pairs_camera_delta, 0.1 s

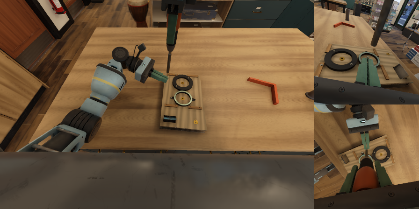R 45 -206 326, -1 51 86, 27 -82 50, 37. L 35 -113 490, 91 42 5, -34 79 -50, 2. Base. Camera 472, 0 -51 -86

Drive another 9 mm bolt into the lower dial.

R: position x=+0 y=+1 z=+2 rotation rx=+0.1 ry=+0.0 rz=+0.0 grip=-36 | L: position x=-1 y=-2 z=-5 rotation rx=-1.0 ry=+5.7 rz=-1.1 grip=-2 | base forward=+0 left=+0 turn_left=+0.0
